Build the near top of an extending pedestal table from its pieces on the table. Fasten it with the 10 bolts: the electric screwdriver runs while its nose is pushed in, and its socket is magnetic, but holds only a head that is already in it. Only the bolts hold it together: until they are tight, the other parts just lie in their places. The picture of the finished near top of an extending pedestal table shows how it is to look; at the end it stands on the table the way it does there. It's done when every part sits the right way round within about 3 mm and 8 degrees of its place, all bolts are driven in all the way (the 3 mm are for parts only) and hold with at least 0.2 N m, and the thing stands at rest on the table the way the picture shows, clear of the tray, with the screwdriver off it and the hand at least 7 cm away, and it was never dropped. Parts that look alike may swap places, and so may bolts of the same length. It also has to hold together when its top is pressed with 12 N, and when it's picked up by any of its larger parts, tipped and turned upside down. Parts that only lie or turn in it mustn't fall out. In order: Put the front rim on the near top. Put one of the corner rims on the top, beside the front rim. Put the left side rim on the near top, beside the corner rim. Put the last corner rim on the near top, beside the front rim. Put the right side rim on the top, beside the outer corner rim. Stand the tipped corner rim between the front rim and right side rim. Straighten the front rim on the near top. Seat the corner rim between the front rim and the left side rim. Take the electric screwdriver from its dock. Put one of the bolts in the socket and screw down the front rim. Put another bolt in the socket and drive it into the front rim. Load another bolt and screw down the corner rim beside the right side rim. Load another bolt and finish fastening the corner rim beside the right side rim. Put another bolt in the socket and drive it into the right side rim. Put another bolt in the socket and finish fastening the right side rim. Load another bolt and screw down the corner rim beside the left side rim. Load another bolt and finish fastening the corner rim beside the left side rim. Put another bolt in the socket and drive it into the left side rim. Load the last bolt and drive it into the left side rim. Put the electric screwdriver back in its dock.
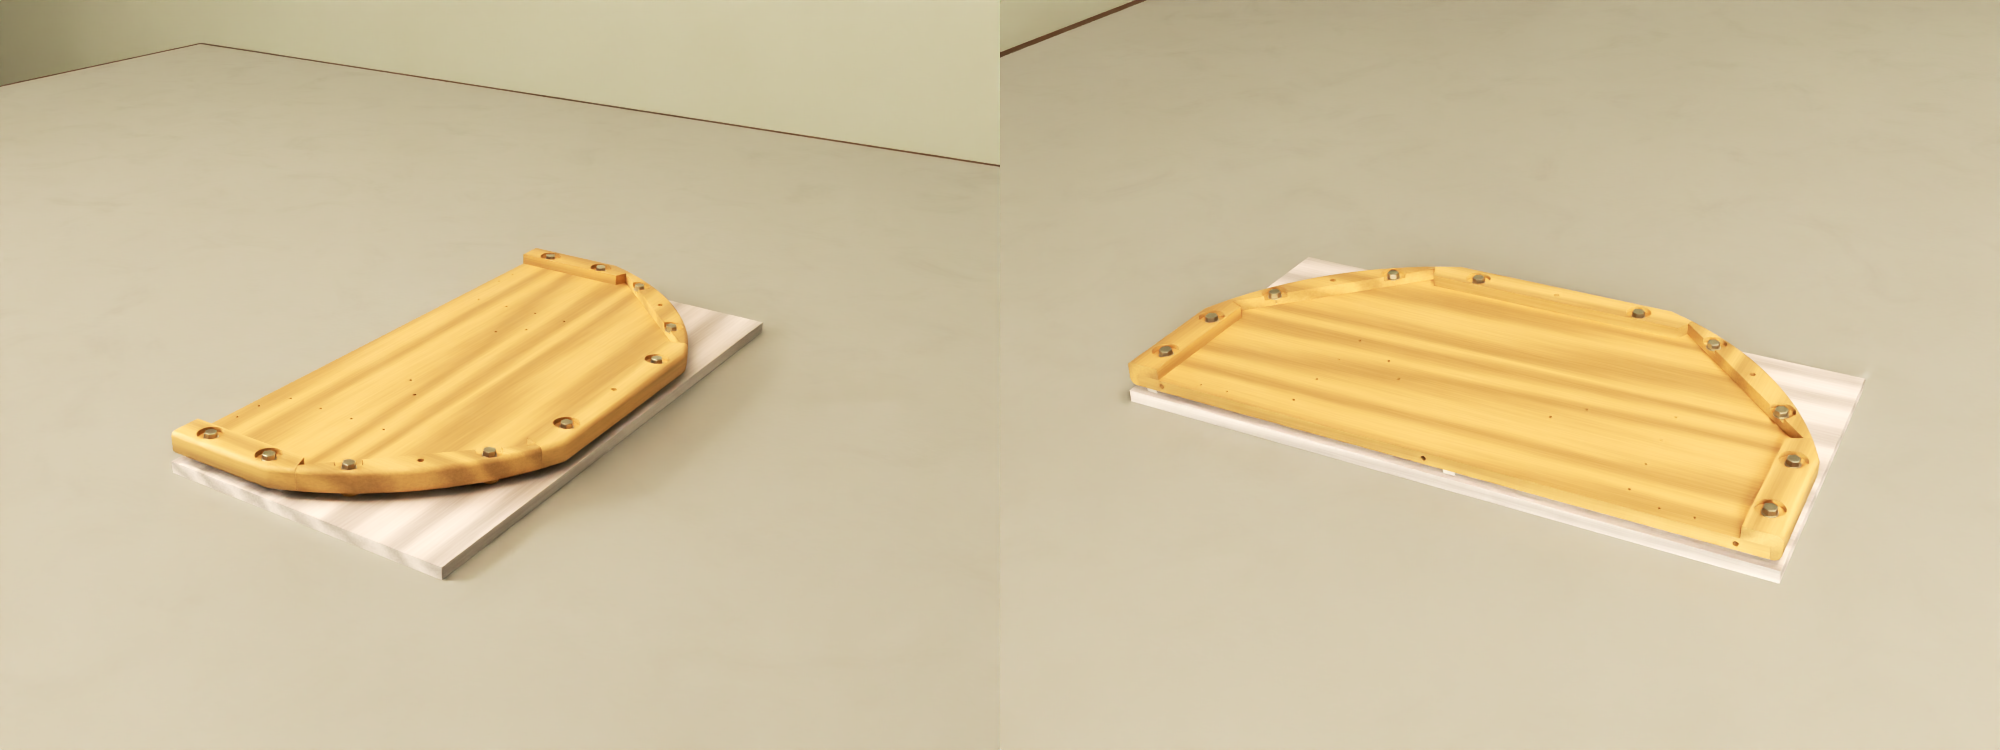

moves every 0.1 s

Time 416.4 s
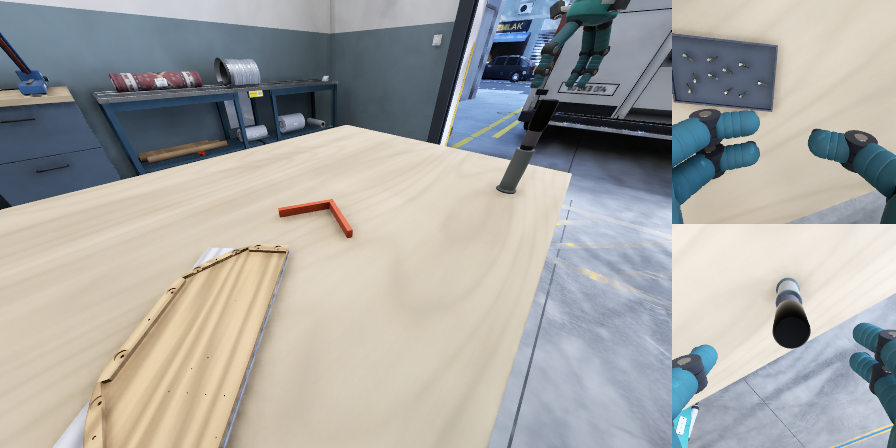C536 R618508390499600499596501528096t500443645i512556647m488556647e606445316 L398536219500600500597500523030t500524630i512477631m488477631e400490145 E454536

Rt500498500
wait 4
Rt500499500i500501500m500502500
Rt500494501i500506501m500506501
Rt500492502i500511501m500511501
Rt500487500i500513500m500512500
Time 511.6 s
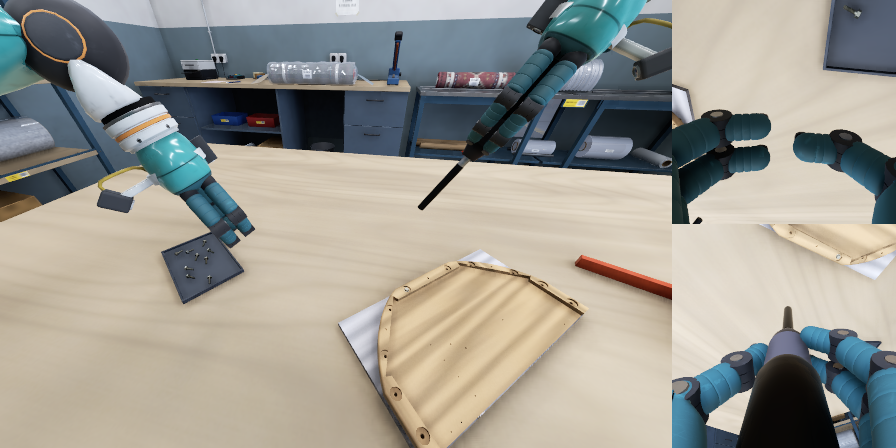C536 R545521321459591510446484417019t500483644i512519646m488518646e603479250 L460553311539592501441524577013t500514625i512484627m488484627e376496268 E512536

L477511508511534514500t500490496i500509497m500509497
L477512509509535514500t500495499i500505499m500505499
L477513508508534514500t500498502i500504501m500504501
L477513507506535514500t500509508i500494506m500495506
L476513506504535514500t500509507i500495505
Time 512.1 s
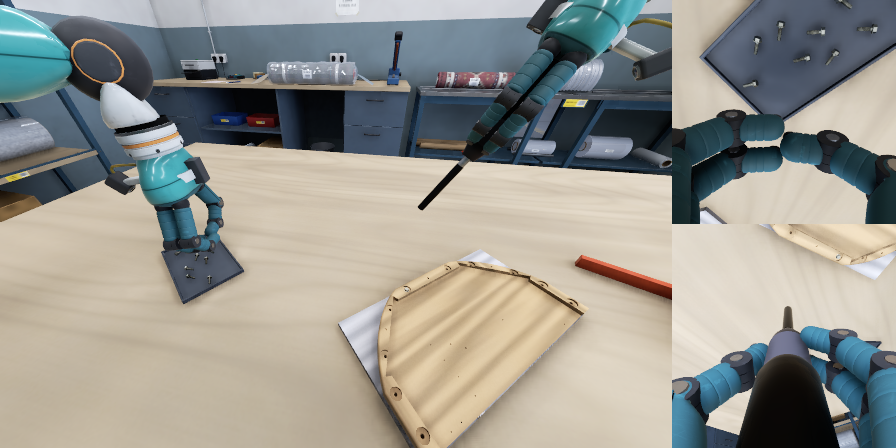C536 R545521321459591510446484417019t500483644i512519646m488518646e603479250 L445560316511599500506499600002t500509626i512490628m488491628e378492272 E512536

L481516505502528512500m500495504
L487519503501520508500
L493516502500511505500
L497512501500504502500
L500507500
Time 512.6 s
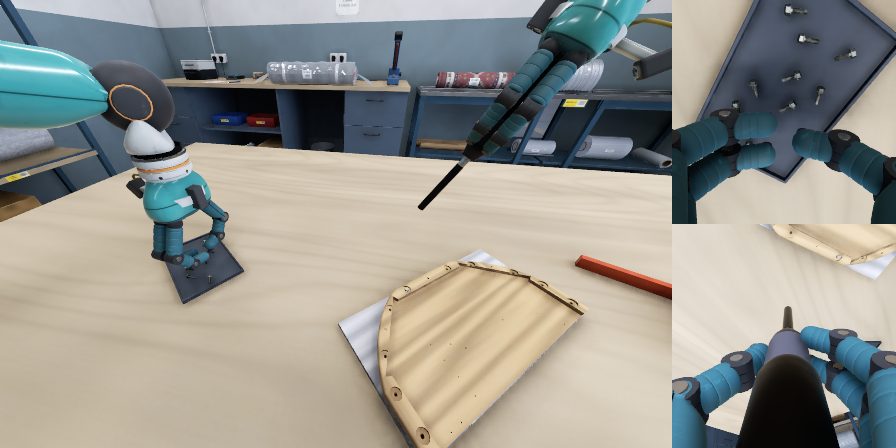C536 R545521321459591510446484417019t500483644i512519646m488518646e603479250 L439569317500600500532501595010t500514629i512488630m488487631e381494274 E512536

hold
hold
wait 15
L500502500t500498499m500501499
L499506500500499500500t500496498i500502499m500503498
L498510501500498500500t500493497i500504498m500505498
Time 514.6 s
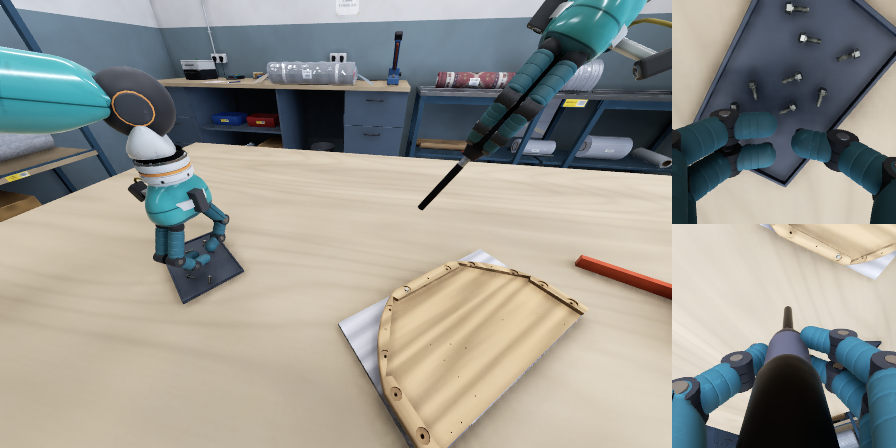C536 R545521321459591510446484417019t500483644i512519646m488518646e603479250 L439570317500600500531500595008t500513629i512488630m488488630e381495274 E512536

L498512501t500491495i500507496m500507496
L499511500t500491495i500507496m500507496
L500508499t500504503i500499502m500498502
L500504499
hold
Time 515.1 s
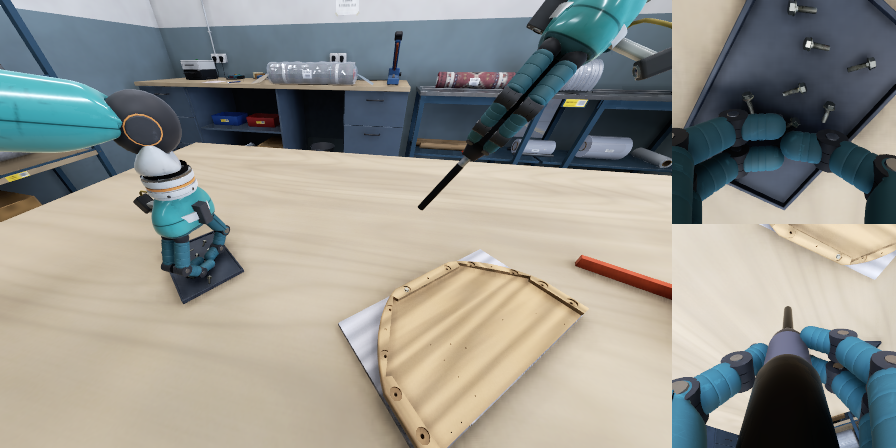C536 R545521321459591510446484417019t500483644i512519646m488518646e603479250 L439575318500600500530500595000t500509628i512492629m488492629e382497273 E512536

hold
L500500500
hold
hold
L500501500
hold
Lt500501501
Lm500499501
Li500499501
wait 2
L500502500
Lt500501501
Li500499501m500499501
hold
Lt500496501i500504501m500504501
Li500505500m500505500
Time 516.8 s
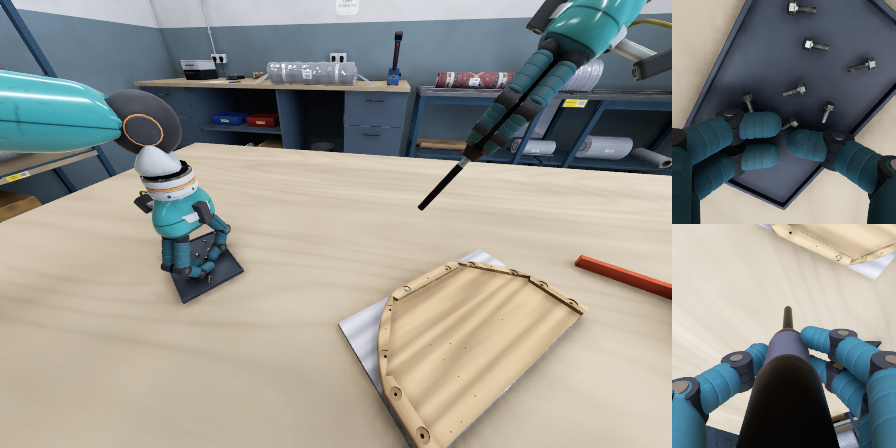C536 R545521321459591510446484417019t500483644i512519646m488518646e603479250 L439575318500600500530500595004t500511629i512490631m488490631e382497274 E512536

Lt500495500
L499502500t500500499i500501500m500501500
Lt500497498i500502499m500502499
Lt500495497i500504498m500504498
R500498500 Lt500493496i500505497m500505497
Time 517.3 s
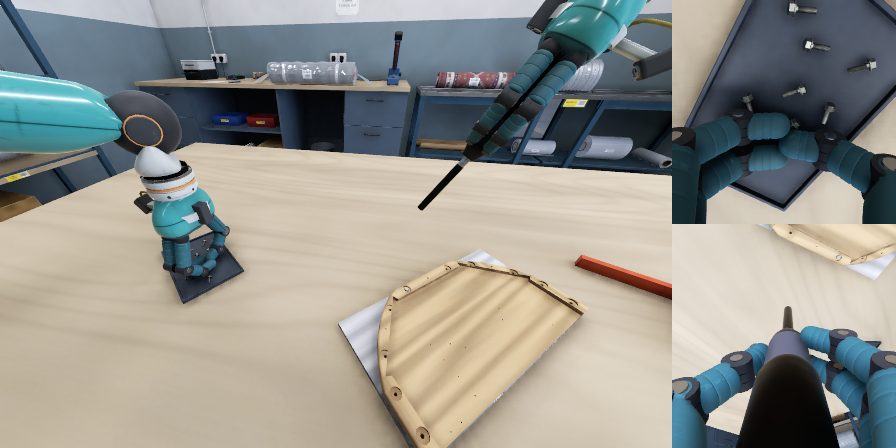C536 R545521321459591510446484417019t500483644i512519646m488518646e603479250 L439575318500600500530500595000t500505628i512496629m488496629e382497274 E512536

Lt500496497i500504498m500504498
Lt500498499i500502500m500501500
Lt500499499i500501500
Lt500499500
hold
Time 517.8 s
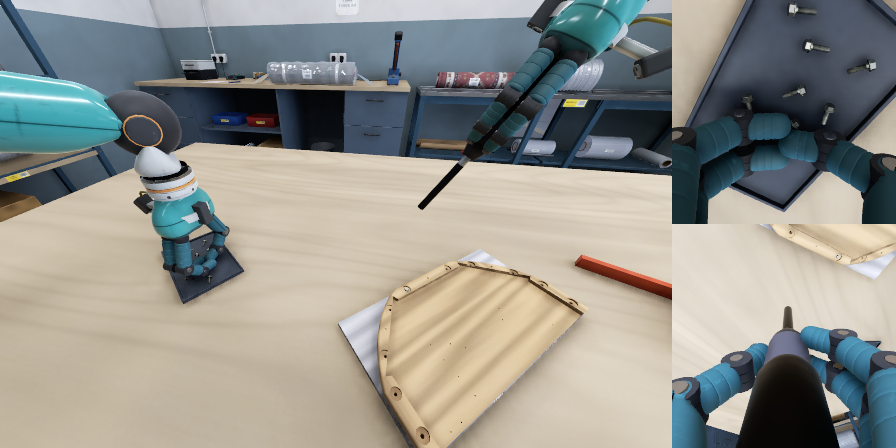C536 R545520321459591510446484417019t500483644i512519646m488518646e603479250 L439575318500600500530500595000t500505628i512496629m488496629e382497273 E512536

hold
hold
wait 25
R498503501 L500496500
R494507502499499500500m500476489 L501488499
R493510502 L503480501500496499500
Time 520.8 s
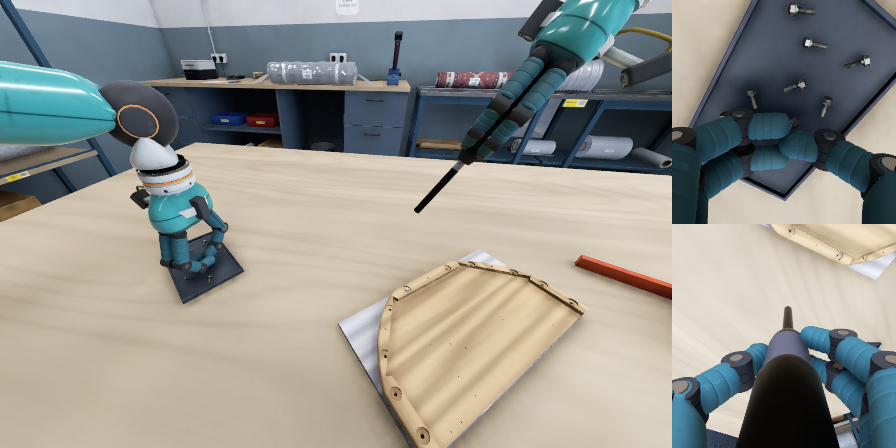C536 R544522322459591509447484417019t500483644i512519646m488518646e602480251 L439573317500600500530500595000t500505628i512496630m488496630e382496274 E512536

R495509502 L505475502500491497500
R497506501 L511480502498481494500
L519490502496469491500
L524498501494462490500
L525499502492461490500
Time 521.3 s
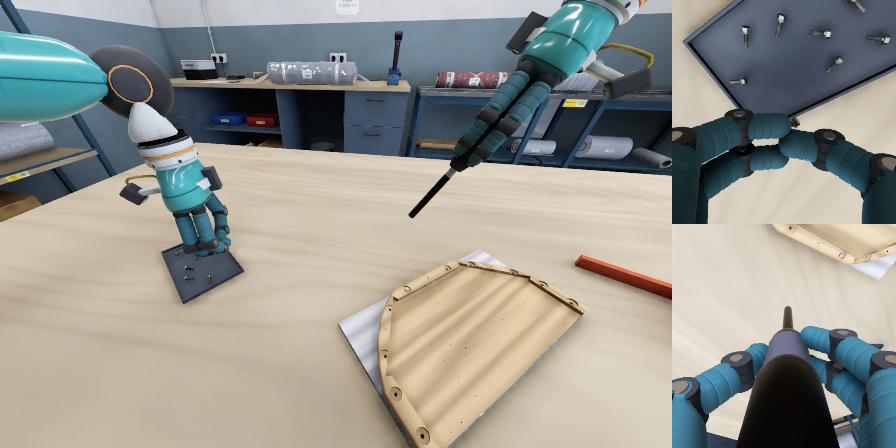C536 R542525323459591508447484417019t500483644i512519646m488518646e600481252 L447565318513599497486504599000t500505628i512496630m488496630e382496274 E512536

L525498503491461490500
L525497503489462490500e507509500
L526498503487462490500
L527498504486462490500
R500501500 L527500502484463491500
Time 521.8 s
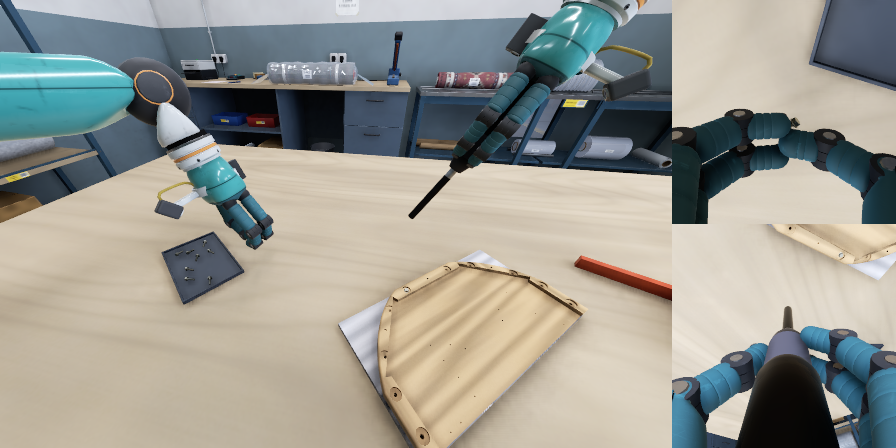C536 R542525323459591508447484417019t500483644i512519646m488518646e600481252 L462564320535593493427532561000t500505628i512496630m488496630e387503274 E512536

L527499502483464491500
L527498501481465491500
L527498500479466492500
L526498501478467492500
L525499502476467492500
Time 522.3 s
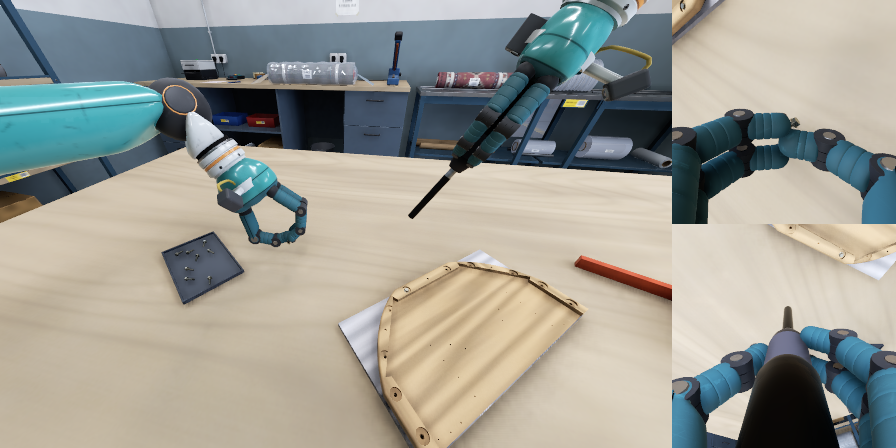C536 R542525323459591508447484417019t500483644i512519646m488518646e600481252 L479562320557582489418554480000t500505628i512496630m488496630e393511273 E512536

L524499502474468492500
L525498502473470493500
L526497503472471493500
L527496503471472493500
L526497502470473494500e514508501
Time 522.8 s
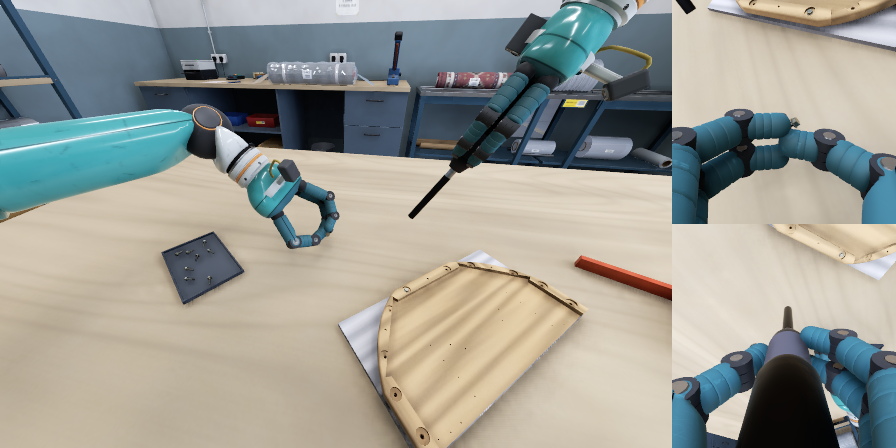C536 R542525323459591508447484417019t500483644i512519646m488518646e600481252 L492561322572568486450537422000t500505628i512496630m488496630e402518273 E512536

L526498501469475494500
L526498502467476494500
L527497502466477494500
L527497502465479494500
L526498502464481494500
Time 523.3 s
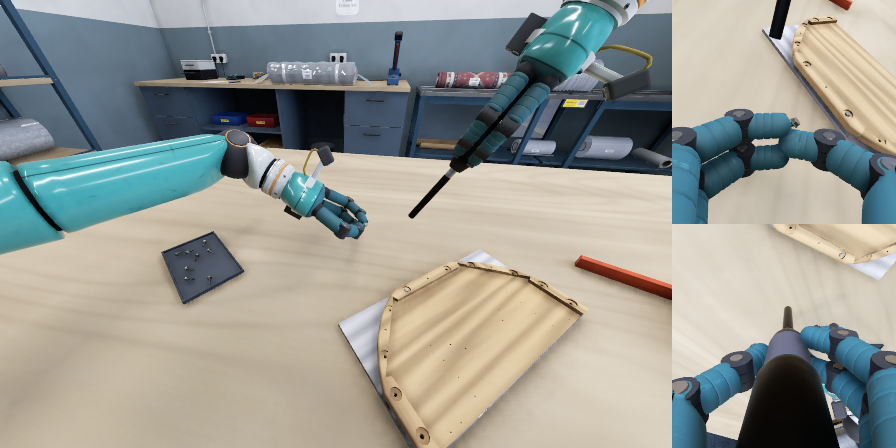C536 R542525323459591508447484417019t500483644i512519646m488518646e600481252 L508559322585550484493480402000t500505628i512496630m488496630e412522273 E512536

L526499502464483495500
L526499502464484495500
L526501501470488496500
L525503499479492497500
L520503498489496498500
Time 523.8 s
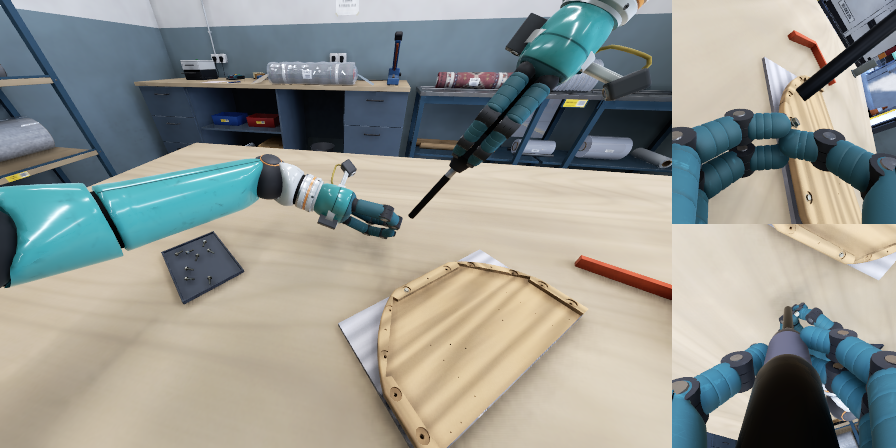C536 R542525323459591508447484417019t500483644i512519646m488518646e600481252 L523559322593531482512427433000t500505628i512496630m488496630e426525273 E512536

L514504498497498500500
Rt500527486 L508502498
L503501499500500500500
L500500500
hold
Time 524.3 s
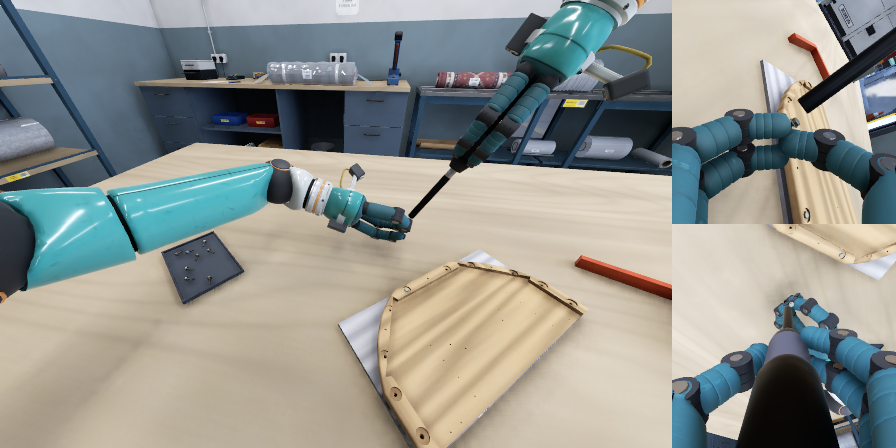C536 R542525323459591508447484417019t500483644i512519646m488518646e600481252 L526560322593531483512426434000t500505628i512496630m488496630e429526273 E512536

hold
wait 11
R500500499499500500500
R500501499498499501500
R500502499
R500502499
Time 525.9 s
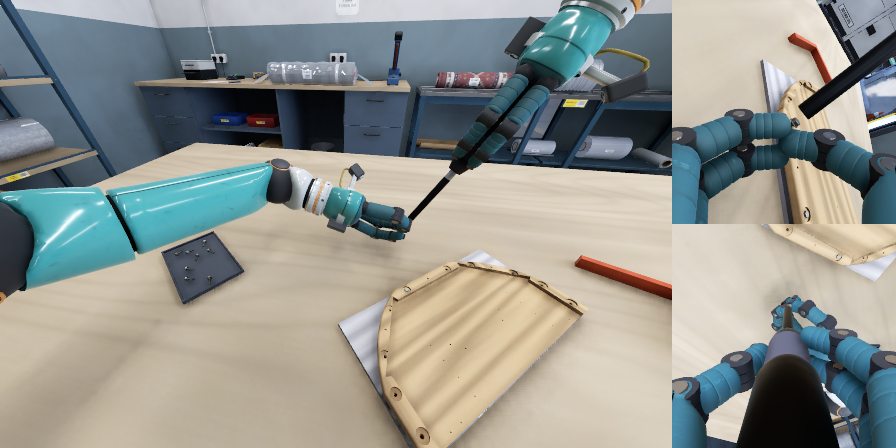C536 R542526322458590506448481417019t500483644i512519646m488518646e600482252 L526560322593531483512426434000t500505628i512496630m488496630e429526273 E512536

R500502499
R500501500
R499501501
R498500501498502500500
R499500500495508500500
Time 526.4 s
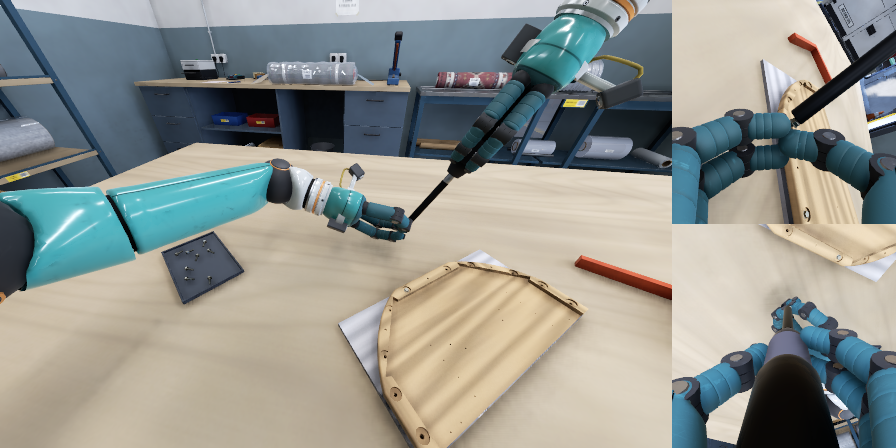C536 R541527322458591506447480418019t500483644i512519646m488518646e599482252 L526560322593531483512426434000t500505628i512496630m488496630e429526273 E512536

R500500500492516501500
R501500499488524502500
R501500499485530502500
R501501500483534502500e500496501
R501501500481536502500 Li500502499
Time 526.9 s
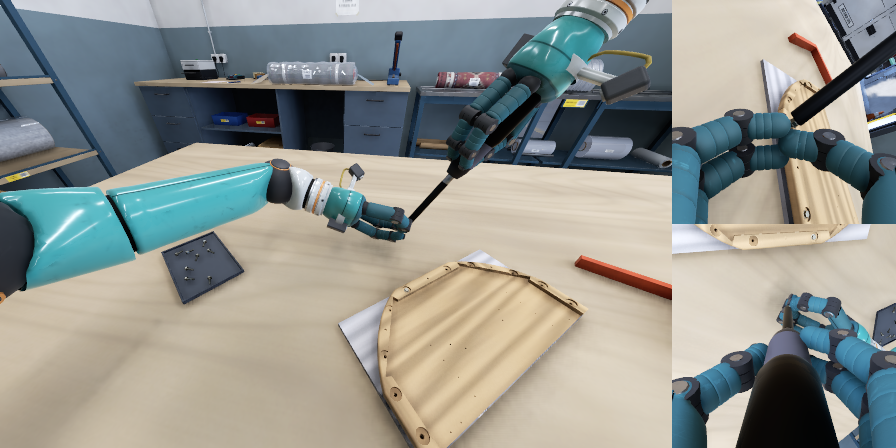C536 R542528322457590505420465451019t500483644i512519646m488518646e599482253 L526560322593531483512426434000t500505628i512496630m488496630e429526273 E512536

R500500499481536502500
R500500498482535502500
R500500499485531502500
R500500500490520502500
R500500500500499500500
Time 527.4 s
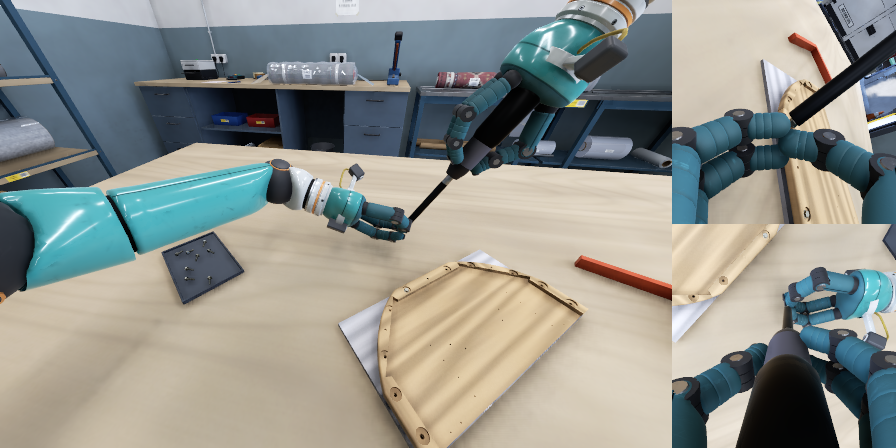C536 R542528322456590503413456521019t500483644i512519646m488518646e599482252 L526560322593531483512426434000t500505628i512495630m488496630e429526273 E512536

R500500500510481499500
R499500500515470498500e501499500 Li500502499
R499500500518465498500
R499499501519464498500 L500499500
R499499502519464497500
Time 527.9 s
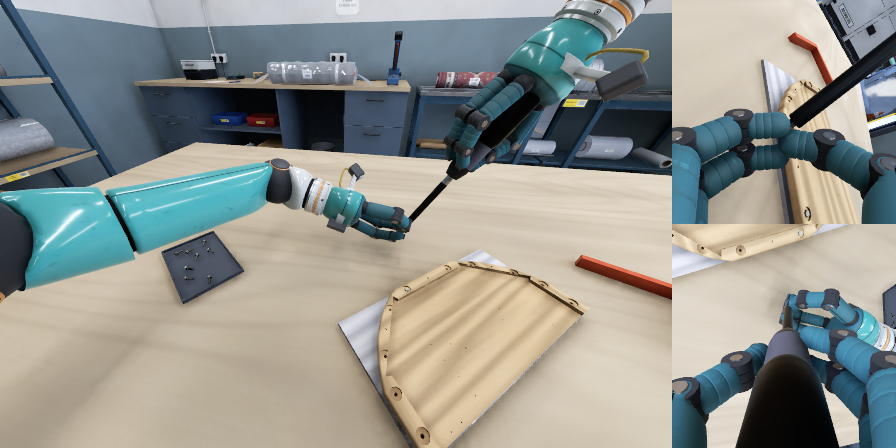C536 R542528322457590504416461462019t500483644i512519646m488518646e599482252 L526560322593531483512426434000t500505628i512495630m488496630e429526273 E512536

R499500501518464497500
R499500500517465498500 Lt500498499
R499500500515471498500
R499500500509483499500e501498499 Li500503499
R499500500499503500500 Lm500502499
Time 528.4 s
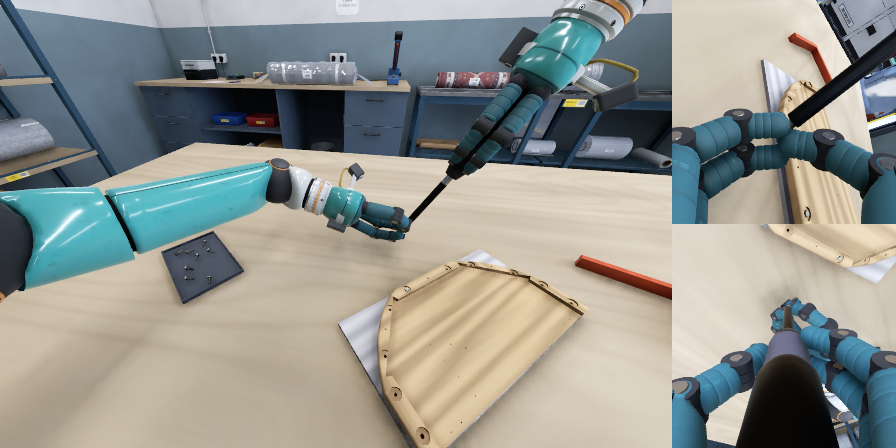C536 R541528322458590506450482415019t500483644i512519646m488518646e599483252 L526560322593531483512426434000t500505628i512495630m488496630e429526273 E512536

R500500500490519501500 Lt500497498i500504498
R500501500486528501500 Lm500503499
R500501500484532502500 Lt500496498i500505498
R500501500483533502500 Li500506497m500504498
R501501500483532502500 Lt500495497
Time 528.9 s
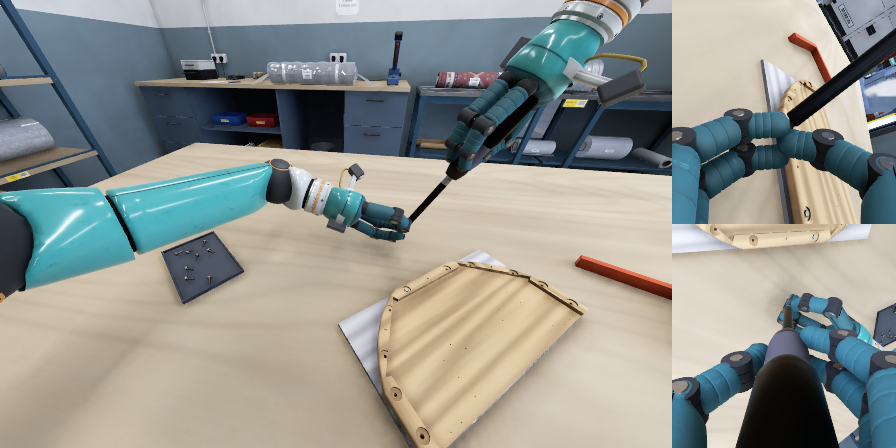C536 R542528322457590504418463457019t500483644i512519646m488518646e599483253 L526560322593531483512426434000t500504629i512495631m488497630e429526273 E512536

R500501500485529502500e501497500 Li500507496m500505497
R500502499489523501500 Lt500494496
R500501499494513501500 Li500508496
hold
R500501500500500500500
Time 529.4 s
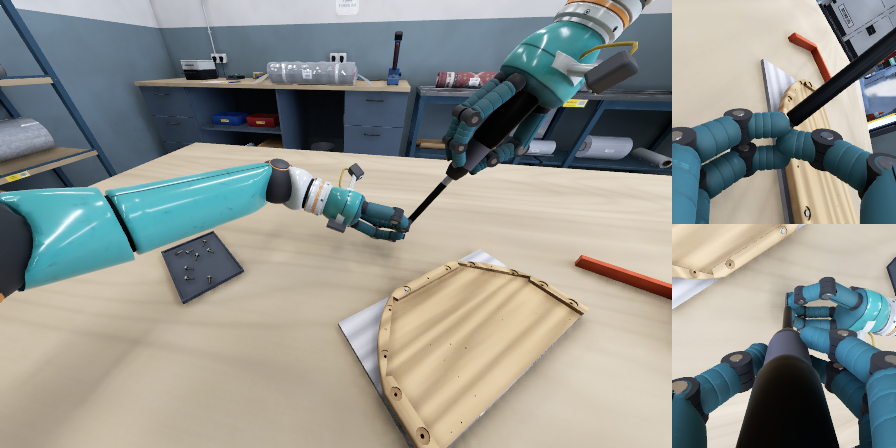C536 R542528322456590503410456494019t500483644i512519646m488518646e599482253 L526560322593531483512426434000t500504629i512495630m488497630e429526273 E512536

R499501500
R499501500
hold
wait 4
R501497500
R502494500501499500500
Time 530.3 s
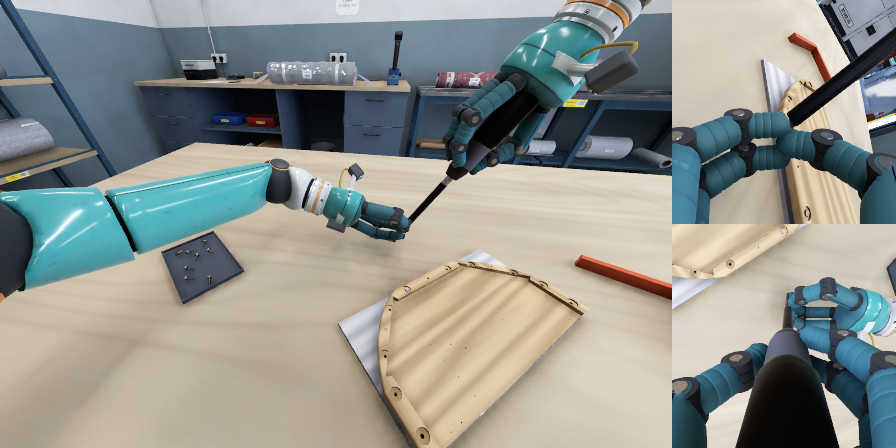C536 R542528322456590503410456494019t500483644i512519646m488518646e599482253 L526560322593531483512426434000t500504629i512495630m488497630e429526273 E512536

R503493500503495499500
R505495500506489499500 Lt500496497i500506497m500503498
R506497500511480499500 Lt500499499i500504498m500501500
R507500499516472498500
R508500500518468497500 Lt500498499i500503498
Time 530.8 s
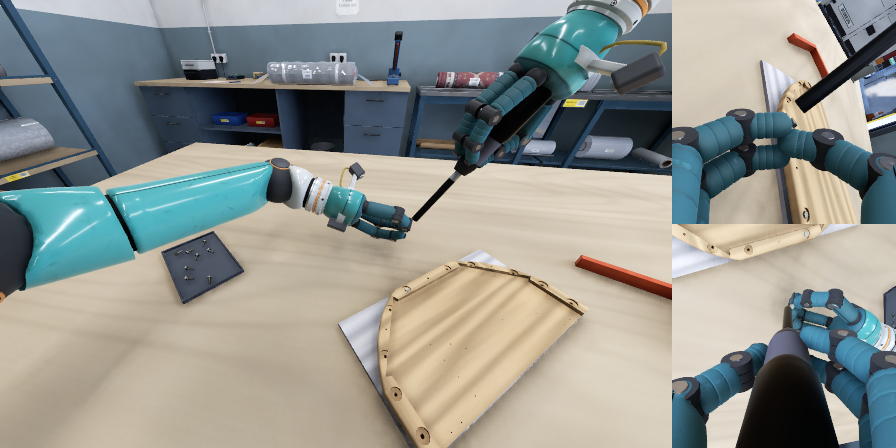C536 R545527322457590505416462461019t500483644i512519646m488518646e601482251 L526559322593531483512426434000t500505629i512496630m488497630e429526273 E512536

R508500500518467497500 Li500502499
R506500501515472497500
R505501501511478497500
R504500501508485498500e502497498
R502500500505491499500
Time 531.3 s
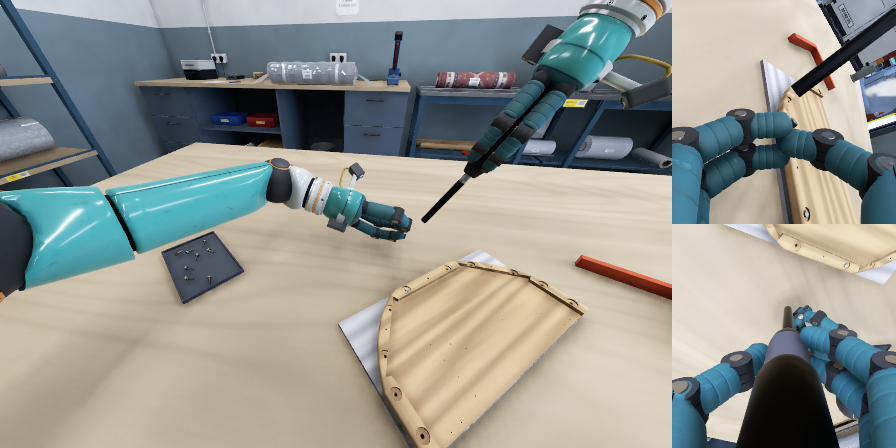C536 R548527322459591508444481420019t500483644i512519646m488518646e602482250 L526560322593531483512426434000t500505629i512496631m488497630e429526273 E512536

hold
R500500500500499500500
hold
R500499500 L500500500
hold
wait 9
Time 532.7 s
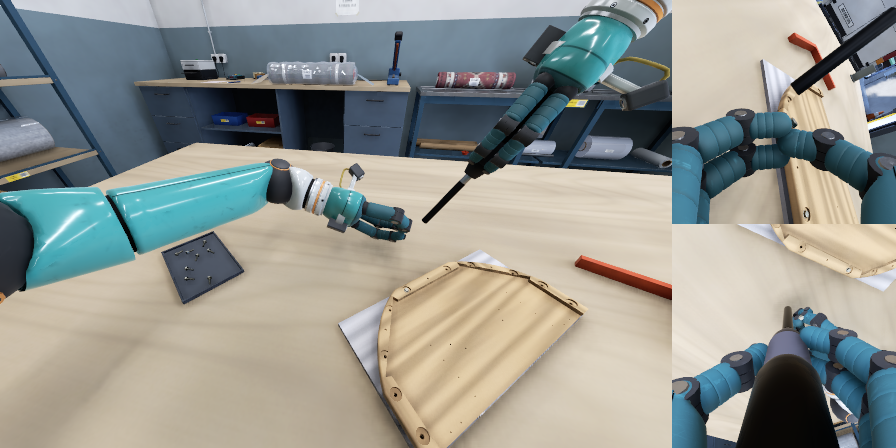C536 R548528323459591508447483417019t500483644i512519646m488518646e602482250 L526560322593531483512426434000t500505629i512496631m488497630e429526273 E512536

R498498500
R496497501
R493495501
R490494501
R489494502
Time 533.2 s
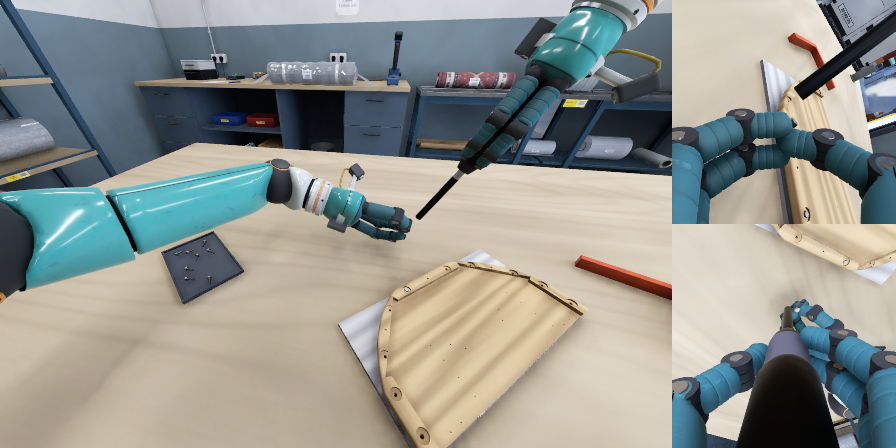C536 R545526323459591508447483417019t500483644i512519646m488518646e601482251 L526560322593531483512426434000t500505629i512496631m488497630e429526273 E512536

R491496502
R495497501
R498498500
hold
hold
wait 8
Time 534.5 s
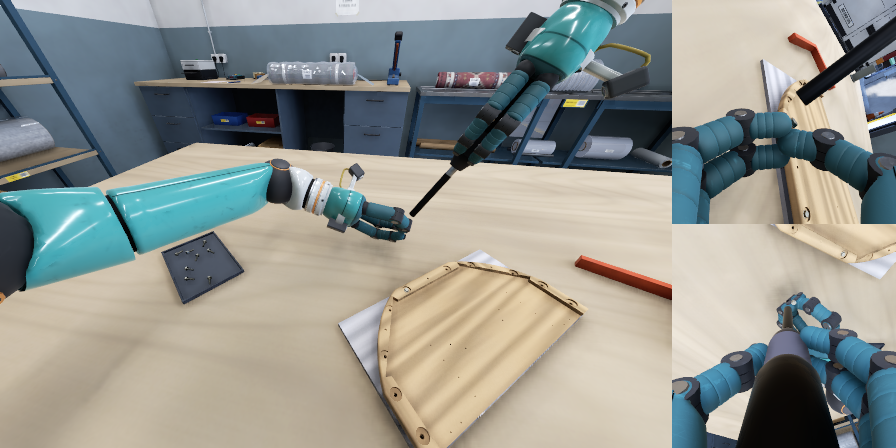C536 R543525324459591508447483417019t500483644i512519646m488518646e600481252 L526560322593531483512426434000t500505629i512496631m488497630e429526273 E512536

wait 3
R500500500
R501501498499499501500
R501502497497498502500
R501502498497498501500
R500503498498499500500
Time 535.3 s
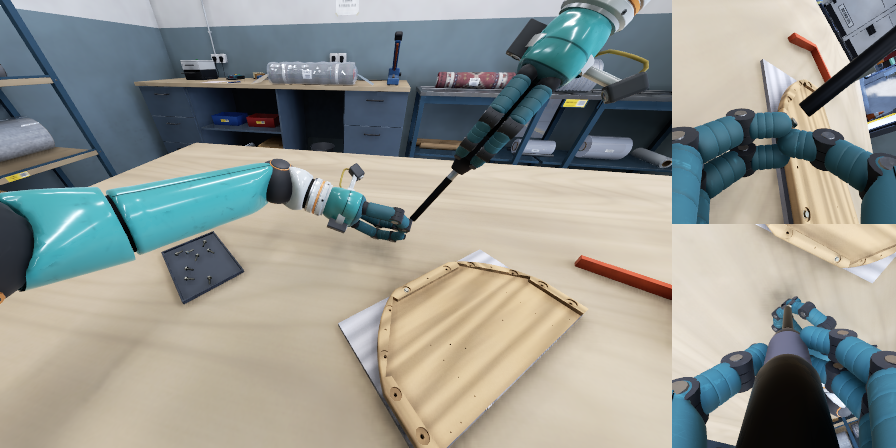C536 R543526323457590504449480417019t500483644i512519646m488518646e599482253 L526560322593531483512426434000t500505629i512496631m488497630e429526273 E512536

R498503499
R498503500
R498502500
R498501500498503500500
R499500500495509501500
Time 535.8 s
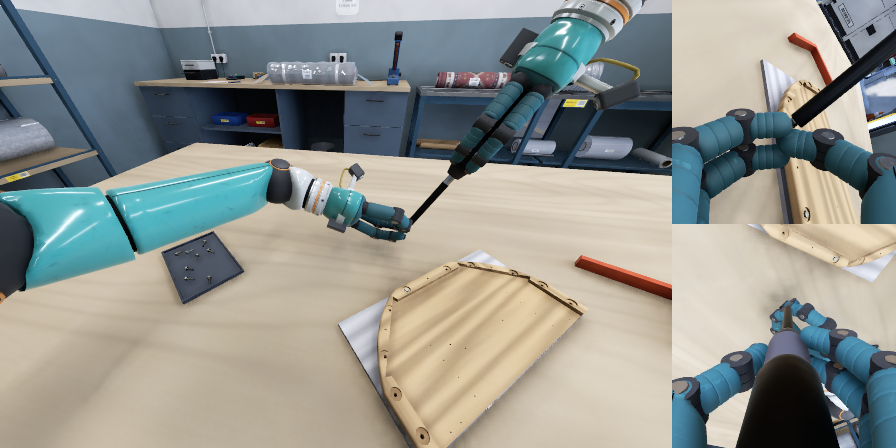C536 R542528322457590503447478418019t500483644i512519646m488518646e598483253 L526560322593531483512426434000t500505629i512496631m488497630e429526273 E512536

R500500500491517501500
R501500500487526501500
R501500499484531501500
R501500499482534501500e501496501
R500500499481536501500 Lm500502499
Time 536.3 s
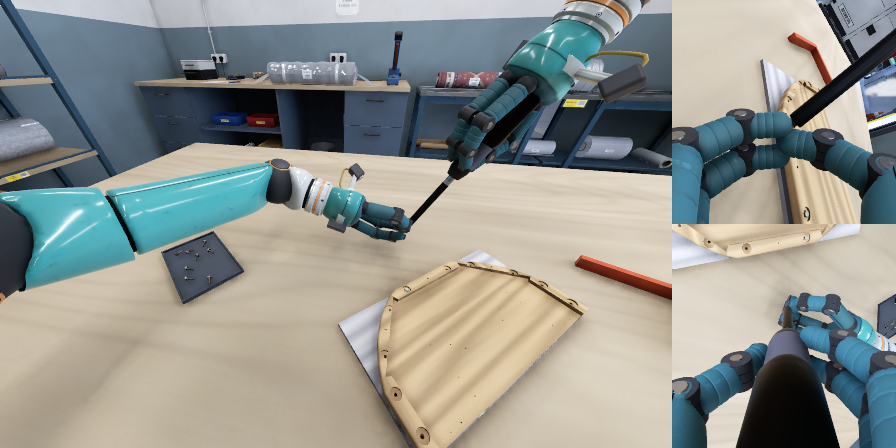C536 R542528322456590502415459468019t500483644i512519646m488518646e598482253 L526560322593531483512426434000t500505629i512496631m488497630e429526273 E512536

R500500500481536501500
R500499500482534502500
R500499499485529501500
R500500499491516501500
R500500500502496500500
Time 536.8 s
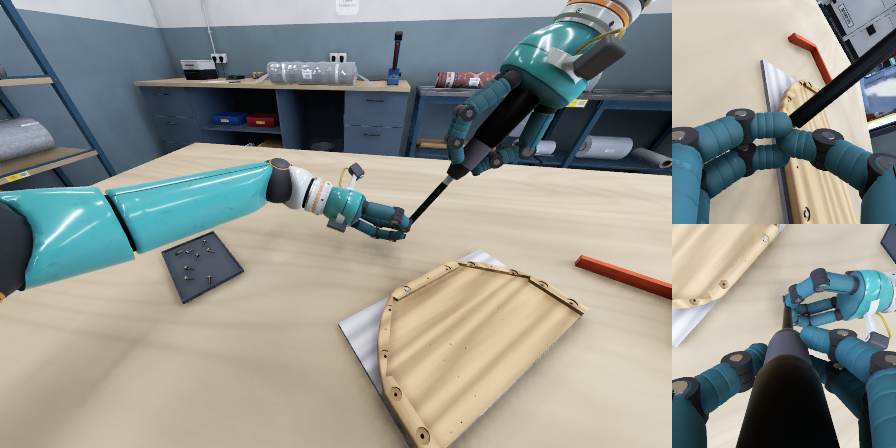C536 R542528322455589500413455520019t500483644i512519646m488518646e598482253 L526560322593531483512426434000t500505629i512496631m488497630e429526273 E512536

R500500500511479499500e500498500 Lt500499499i500501499m500501499
R499499500517469499500 Lt500497499i500503499m500502499
R499498500519464499500 Lt500497498
R499499500519463499500
R499499500518464499500 Li500503498
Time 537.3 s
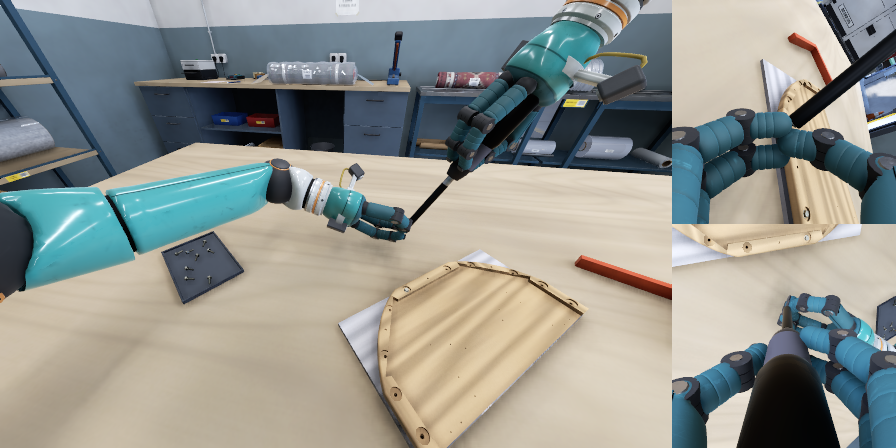C536 R542528322456590502418461459019t500482644i512519646m488518646e598483253 L526560322593531483512426434000t500505629i512496631m488497630e429526273 E512536

R499499500519464499500 Lt500499499i500501499m500501499
R498500500518467499500e501499499
R499500500514474499500 Lt500498499i500502499
R499499500506487500500 Lt500497498i500503498m500502499
R499501500496506501500
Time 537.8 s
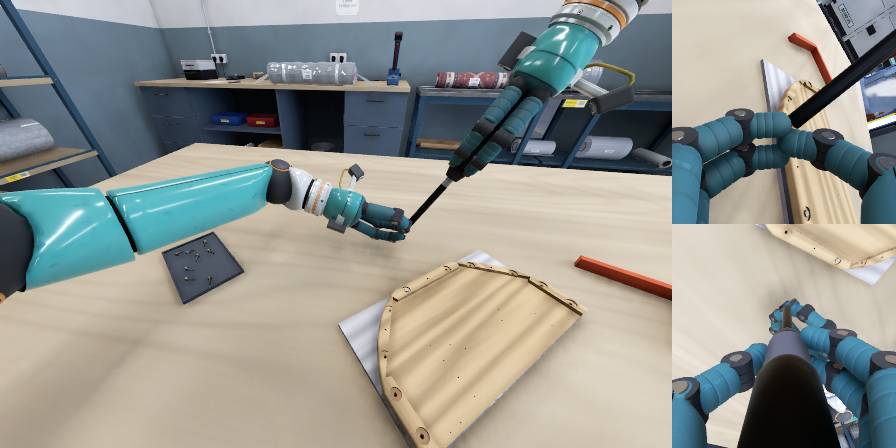C536 R541529322457590503449478417019t500483644i512519646m488518646e598483253 L526560322593531483512426434000t500505629i512496631m488497630e429526273 E512536

R499500500489521501500
R500500499485528501500
R500500499483532501500
R500500499482533502500
R500500500483532502500
